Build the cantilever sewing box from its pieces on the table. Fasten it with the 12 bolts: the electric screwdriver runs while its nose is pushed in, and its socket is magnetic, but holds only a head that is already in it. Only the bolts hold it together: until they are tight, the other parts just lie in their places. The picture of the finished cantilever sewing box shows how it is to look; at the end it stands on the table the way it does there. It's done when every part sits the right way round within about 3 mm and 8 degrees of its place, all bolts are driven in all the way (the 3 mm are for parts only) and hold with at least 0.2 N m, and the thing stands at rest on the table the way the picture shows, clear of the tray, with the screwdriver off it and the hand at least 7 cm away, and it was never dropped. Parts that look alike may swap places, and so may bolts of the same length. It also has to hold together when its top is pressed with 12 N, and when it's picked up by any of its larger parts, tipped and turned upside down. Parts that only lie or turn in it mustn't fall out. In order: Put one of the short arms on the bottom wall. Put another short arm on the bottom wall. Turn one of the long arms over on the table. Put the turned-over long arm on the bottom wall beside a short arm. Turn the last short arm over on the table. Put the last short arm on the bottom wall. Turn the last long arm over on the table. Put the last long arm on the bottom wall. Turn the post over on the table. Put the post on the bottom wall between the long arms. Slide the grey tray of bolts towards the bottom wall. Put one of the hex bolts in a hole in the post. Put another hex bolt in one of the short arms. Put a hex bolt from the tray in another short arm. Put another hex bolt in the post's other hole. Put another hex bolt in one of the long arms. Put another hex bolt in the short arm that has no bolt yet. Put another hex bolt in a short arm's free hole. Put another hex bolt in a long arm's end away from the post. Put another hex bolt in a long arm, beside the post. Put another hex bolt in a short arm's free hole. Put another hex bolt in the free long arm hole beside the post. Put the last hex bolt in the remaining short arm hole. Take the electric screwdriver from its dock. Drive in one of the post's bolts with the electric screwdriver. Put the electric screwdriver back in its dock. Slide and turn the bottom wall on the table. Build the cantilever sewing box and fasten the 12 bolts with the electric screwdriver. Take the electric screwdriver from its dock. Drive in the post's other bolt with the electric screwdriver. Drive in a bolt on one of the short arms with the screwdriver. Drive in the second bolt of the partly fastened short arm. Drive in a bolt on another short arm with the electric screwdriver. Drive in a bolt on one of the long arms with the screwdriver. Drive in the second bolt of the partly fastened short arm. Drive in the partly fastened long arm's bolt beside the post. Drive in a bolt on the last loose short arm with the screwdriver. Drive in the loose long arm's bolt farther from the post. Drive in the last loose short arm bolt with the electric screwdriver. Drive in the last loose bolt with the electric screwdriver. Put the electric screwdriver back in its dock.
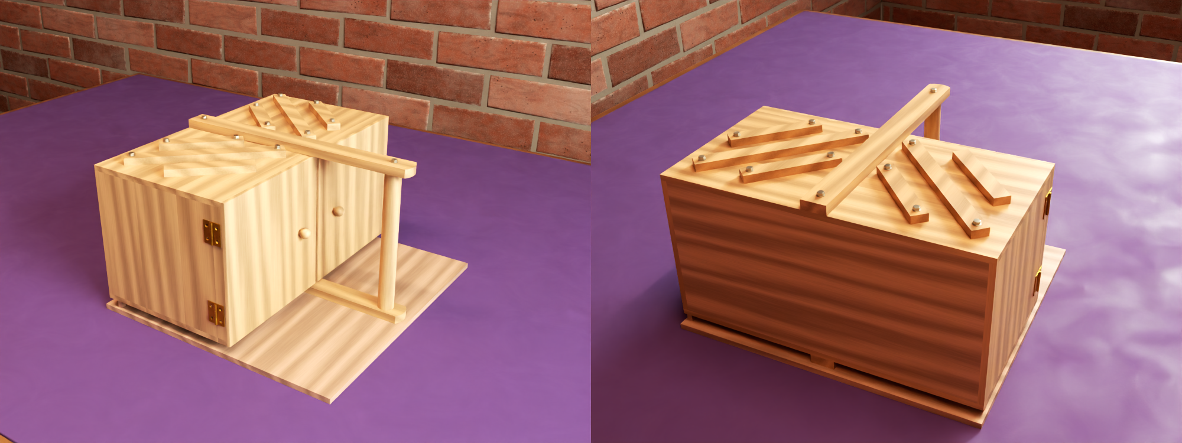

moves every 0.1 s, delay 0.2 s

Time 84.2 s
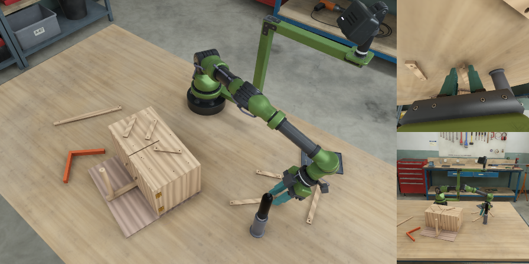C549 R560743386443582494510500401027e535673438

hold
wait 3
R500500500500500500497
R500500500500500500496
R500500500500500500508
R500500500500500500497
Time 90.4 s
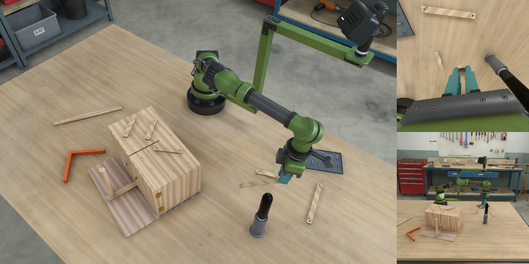C549 R561709385496600500481499402015e511654439

R500481492492513476500
R499485492491513476500
R499489492490513477500
R499492491489513478500
R499496492490510482500e466515507
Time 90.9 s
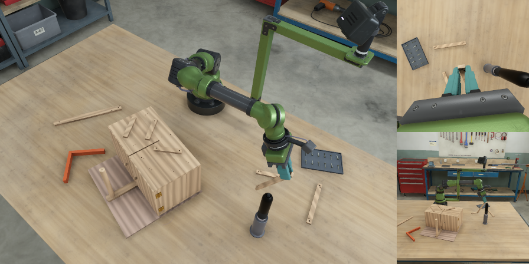C549 R561699381538591482457500410015e484654442

R500498495493507488500
R500500497495505492500
R500500497495505493500
R502501498495503493500e495483513
R501502498494504492500e509453526
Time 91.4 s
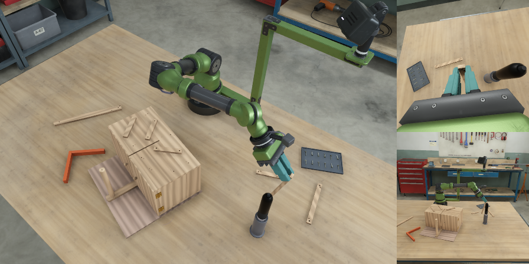C549 R561697378556573461443500418015e467660447

R497503495492507489500
R496504493490509487500
R497505492488510486500
R497508492486511486500
R497512494485511485500e516495496
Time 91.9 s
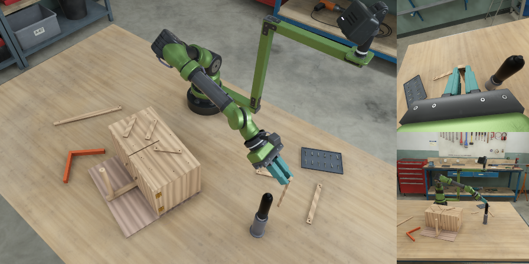C549 R561700375563553443433500426015e476637459

R497517495484511486500e502515482
R496523496486510488500e491531473
R494525500492508494500e487531477
R493523505498505499500e488523487
R492519510505502504500e493504500
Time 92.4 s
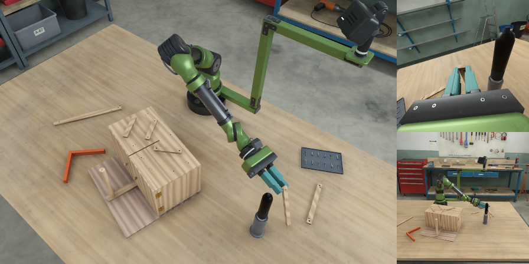C549 R559709373560525424421500439015e478642453

R489517515512501508500e499488511
R486518518517500512500e506476519
R486516520519500514500
R485517521520500515500
R485518521521500515500
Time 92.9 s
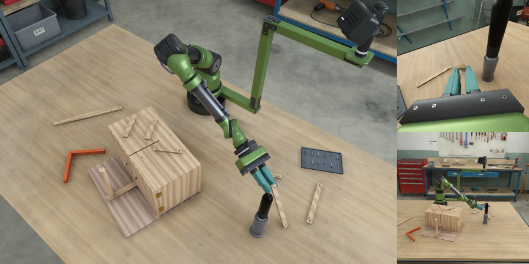C549 R553719380553544428419500441015e475642454

R486520520522500516500
R487521519523500516500
R488521517523500516500
R489523516523500516500e549499499
R491525512523500517500
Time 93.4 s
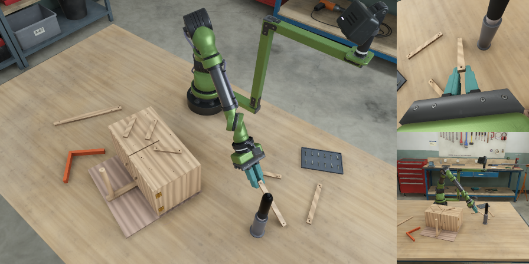C549 R545731392532584457419501441015e502626465

R491527509522500517500
R493524507520500516500
R495521505517501513500
R498515503512501509500e512518483
R499510502508500506500
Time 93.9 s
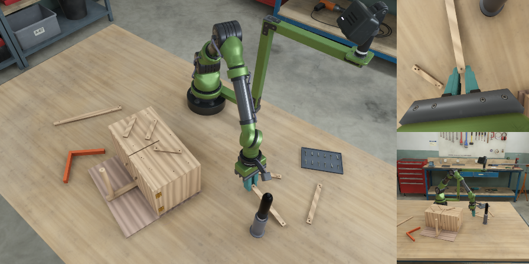C549 R541743397505600493419500441015e520635456

hold
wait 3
R500500500500500500514
R500500500500500500513
hold
hold
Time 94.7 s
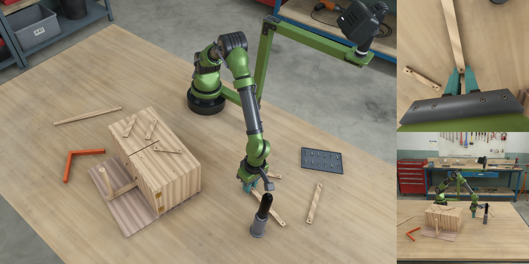C549 R541746397500600500419500441015e521638453

hold
hold
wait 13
R500498500
R500495499
R503490497499500499500
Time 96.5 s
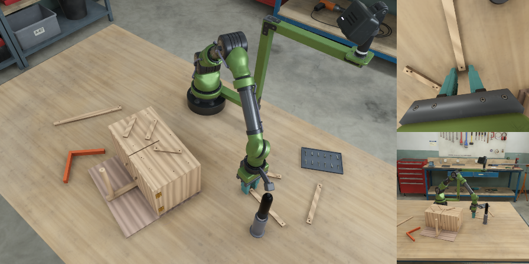C549 R541745397500600500419500441028e521638454

R506486492497500497500
R511483484494500495500
R516482478492500494516
R520485475491500494500
R520489474491500494500
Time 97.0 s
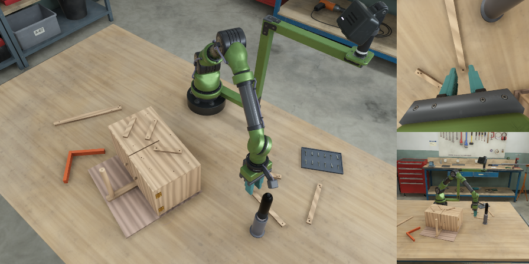C549 R545738391506599492419500441028e520636455

R515493480492500495500
R509496487495500496500
R504498494497500498500
hold
hold
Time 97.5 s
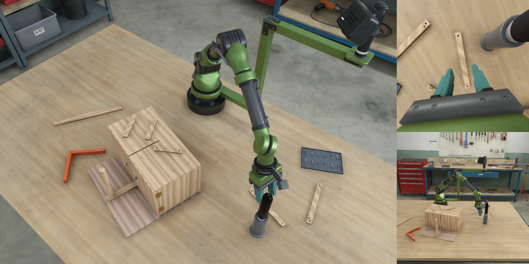C549 R552734382514597481419500441044e520637454

hold
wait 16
R500502500502500501500
R499505501504500502500
R498510502507500505482
R498516503510500508500e507518485
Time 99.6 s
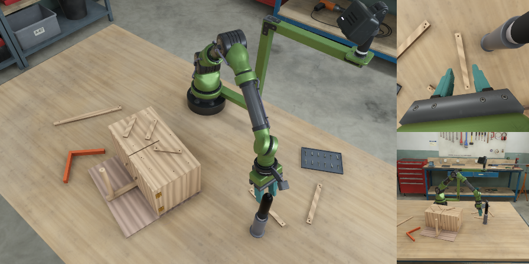C549 R552735382513598483419500441044e521638453

R498518503511500508500
R497517503509501506500e504519485
R498514503506500504500
R499511501
R500508500500500501500
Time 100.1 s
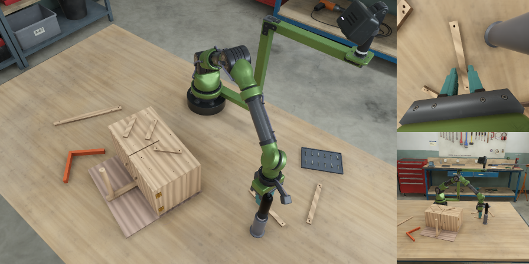C549 R551744384501600499419500442026e524647446

R500506499
hold
R500501500
R500501500500500500474
hold
hold
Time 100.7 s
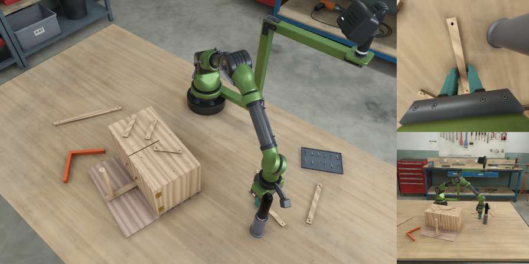C549 R550746384500600500419500442026e525649445

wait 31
R499500500
R499498500
R498493500500499500500
R497485501500496500500
R493477502500491500500
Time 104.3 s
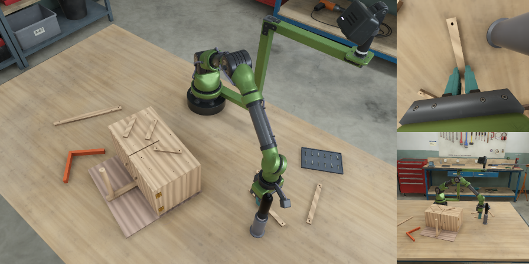C549 R550745384500600500419500441014e525648446

R488470504500486500500
R483464506500482500500
R479460508501479500500
R476458509501478500500
R472460510501479500500
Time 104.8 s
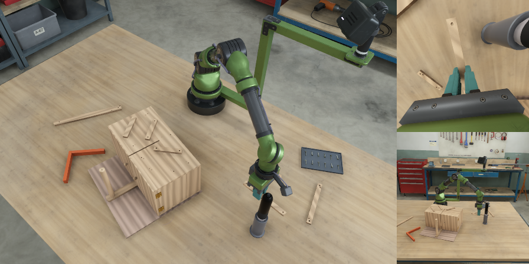C549 R545732385500600499432499426014e520640451

R471462512500480500500
R471462513500481500500
R472461514501482500500
R471461513501483501500
R469462512501483501500
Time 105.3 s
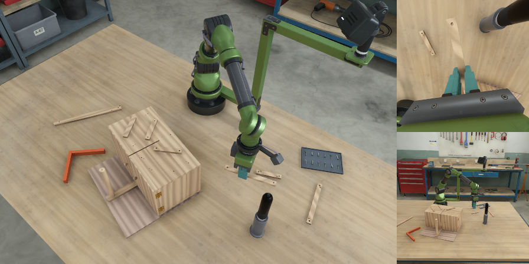C549 R529708392501600499469499405014e508626465

R468464512501484500500
R467465512500484500500
R466465513500484500500
R466466513500484500500
R466467513501483500500
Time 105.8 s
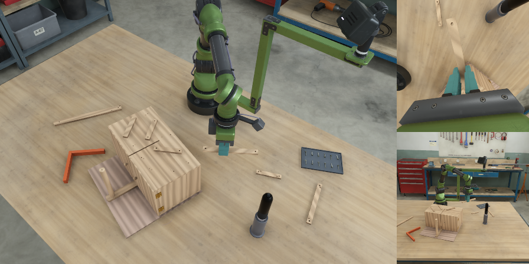C549 R512688399500600499499499400014e503620477

R465467514501483501500
R464468515500483501500
R462470516500482500500
R460473515500481500500
R460477515501480500500
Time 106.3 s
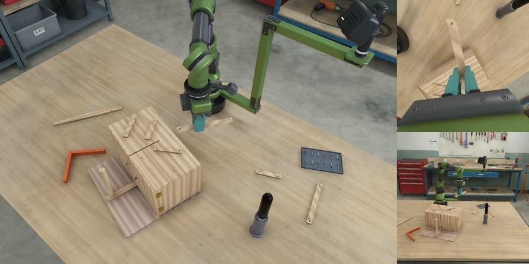C549 R493670406500600499530499405014e499618485

R459482516501478500500
R458487517500476500500
R457493517500475501500
R457502516500474501500
R460514515500474500500
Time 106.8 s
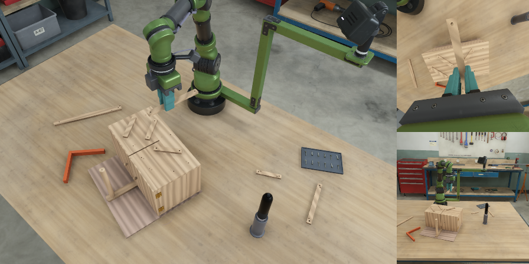C549 R470660415501600500566499424014e495617487

R466526513500475500500
R473536511500476501500
R479542508500479501500
R485545506500483500500
R490546504500487500500
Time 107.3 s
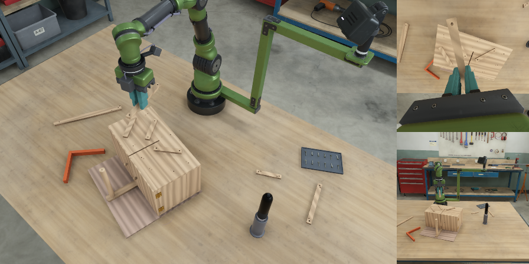C549 R453670422500600500591499458014e492617488

R493545503500492500500
R495539501500495500500
R498530500
R500521500
R501513501
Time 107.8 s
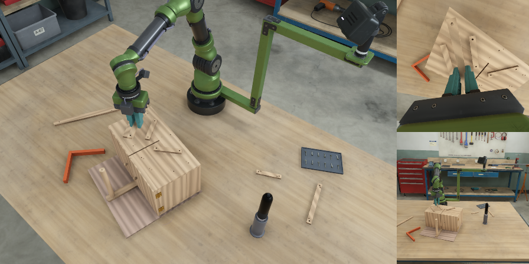C549 R447694424501600500598499479014e489619486

R501506501
R500502500
hold
hold
hold
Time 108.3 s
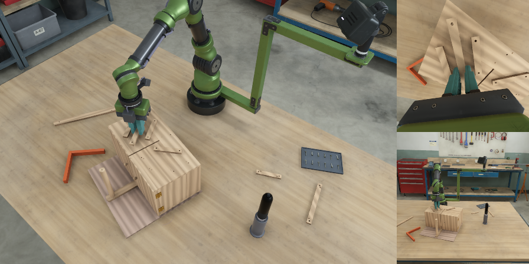C549 R447701424501600500598499479014e488619485

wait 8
R500502500
R500504500
R500505500
R500505500
R500505501
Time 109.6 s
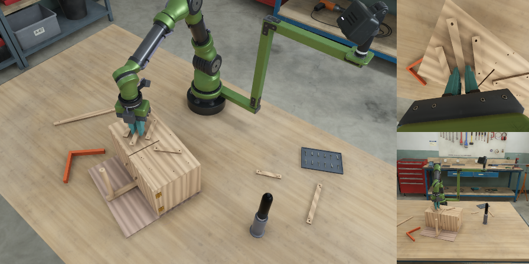C549 R447702424501600500598499479014e488619485

hold
R500502500
R500502500
R501502500
R501502500
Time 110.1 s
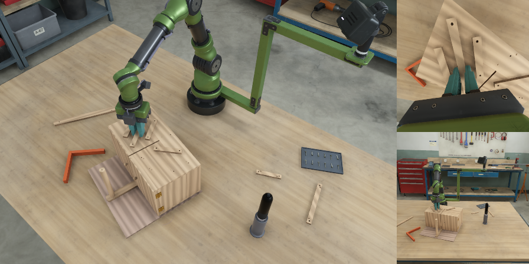C549 R447703424501600500598500479014e487619485

R501502500500500500500
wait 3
R501502500500500500515
R501502500500500500507
R501501500
hold
hold
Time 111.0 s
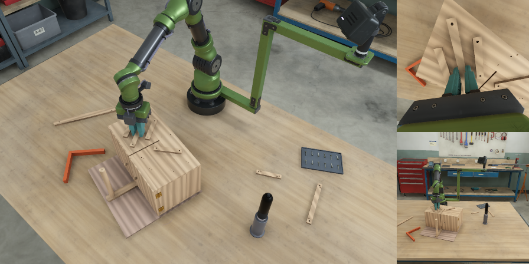C549 R447703424500600500598500480015e488619485

hold
hold
hold
hold
hold
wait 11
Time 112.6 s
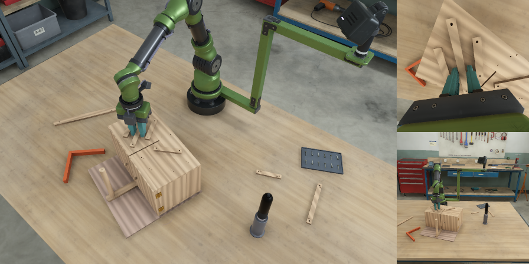C549 R447703424500600500598500480021e488619485

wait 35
R500500500
R500498500
R501492500500499500500
R502486500499498500500
R507481499498495500500
R513477498496490501500
R523477496494485501500
R533479495492481500500
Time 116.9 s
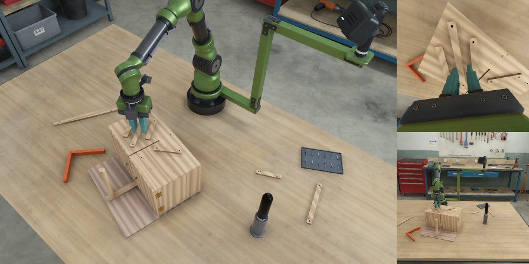C549 R450695424500600497599500488021e491617489

R540485494492479499500
R545492493492479499500
R548498493492481499500
R549502493493482498500
R549505494494483497500
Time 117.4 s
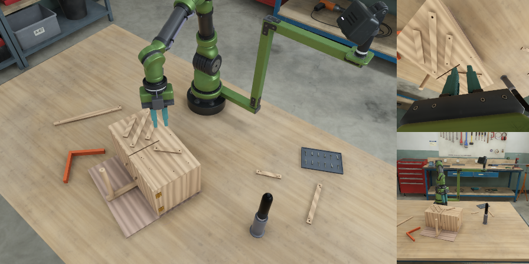C549 R472689421504598482597500525021e501615500

R549508494494484497523
R549511494494485497500
R549514495495486497500
R548516495495486497500
R548517495495485496500
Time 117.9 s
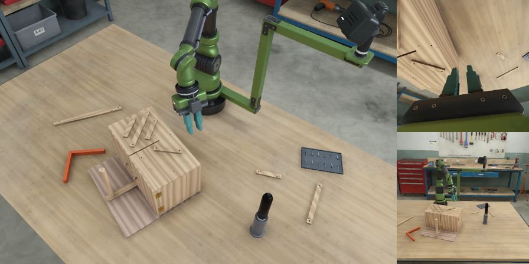C549 R499694418515595475585500552022e506614504

R547518495496485496500
R546519494496486496500
R545522495496486495500
R544524496495485495500
R543526497495484495500
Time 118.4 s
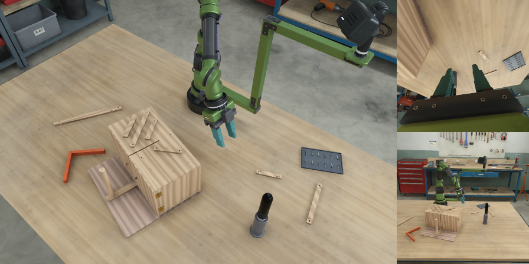C549 R522703415528592473570500572044e505614501

R541528497496483494500
R538531497497482493500
R535534497496482493500e481515455
R529534498496484494500
R522531499498486494500
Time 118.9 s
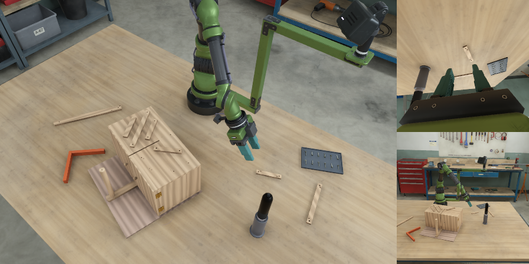C549 R546721414547586479541500591044e499619479

R514525500499490496500
R507518500499494498500
R503510500
hold
R500500500500500499500
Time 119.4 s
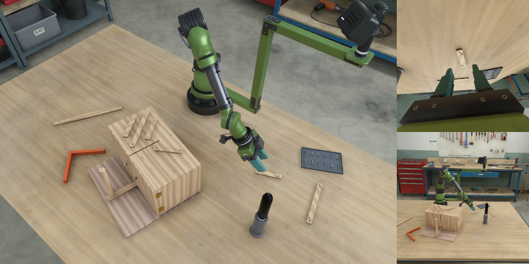C549 R554732414555582486525500597044e492627465

R500500500
hold
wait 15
R500501500
R499504500
R499508500500500500483
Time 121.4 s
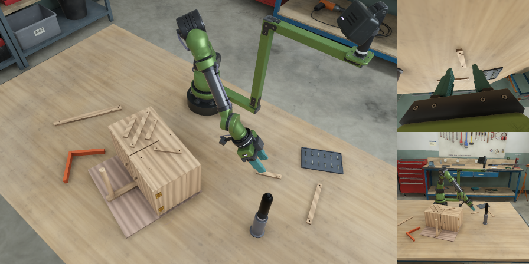C549 R554733413556582486525500597044e491628464

R499511500
R499514501
R499515501
R500515500
R500513500
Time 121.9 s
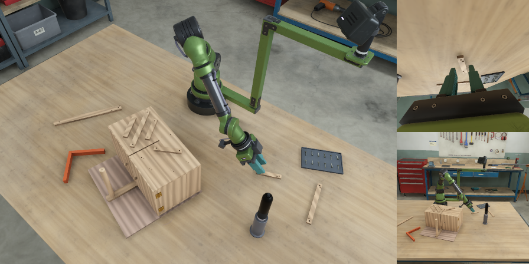C549 R553738414556582486525500597027e489631461

R500509500
R500506500
R499504500
hold
hold
